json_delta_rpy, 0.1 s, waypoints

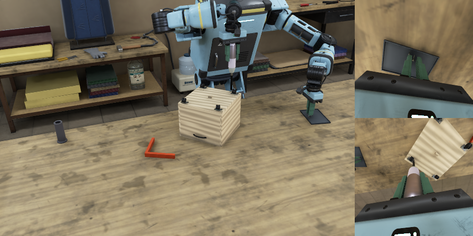R 452 -172 1107, 0 0 -100, 3 -100 0, 32. L 513 233 787, 0 0 -100, -99 12 0, 12. Base. Camera 1840 -810 1622, -85 23 -47, 28 96 -5

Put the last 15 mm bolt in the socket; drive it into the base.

{"right": {"position": {"x": 4.4, "y": 0.8, "z": -2.0}, "rotation": {"roll": 0.0, "pitch": 0.1, "yaw": 0.0}, "grip": 0.00}, "base": {"forward": 0.4, "left": -0.7, "turn_left": 0.0}}
